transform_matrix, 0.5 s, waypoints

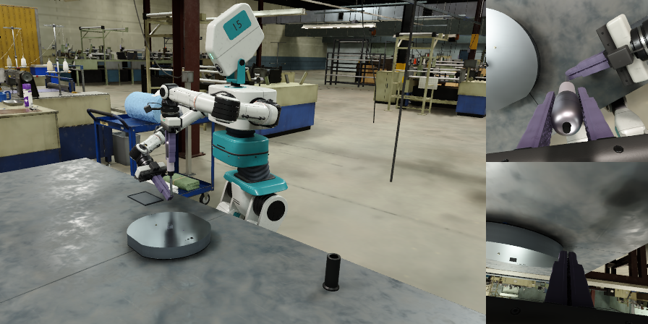R 416 86 837, -25 79 -56, -96 -29 0, 2. L 412 101 1002, 1 0 -100, -9 -100 0, 36. Base. Camera 921 1537 1409, -49 -83 -27, -87 50 3
right matrix: 0.161 -0.956 -0.246 0.416 -0.532 -0.293 0.795 0.086 -0.832 0.003 -0.555 0.837; gripper: 0.002
left matrix: 0.996 -0.093 0.013 0.412 -0.093 -0.996 -0.002 0.101 0.014 0.001 -1.000 1.002; gripper: 0.036
base: 0.000 0.000 0.000

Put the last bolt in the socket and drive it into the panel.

right matrix: 0.160 -0.956 -0.246 0.416 -0.529 -0.294 0.796 0.086 -0.833 0.002 -0.553 0.837; gripper: 0.022
left matrix: 0.996 -0.093 0.014 0.412 -0.093 -0.996 -0.002 0.101 0.014 0.000 -1.000 1.003; gripper: 0.000
base: 0.000 0.000 0.001
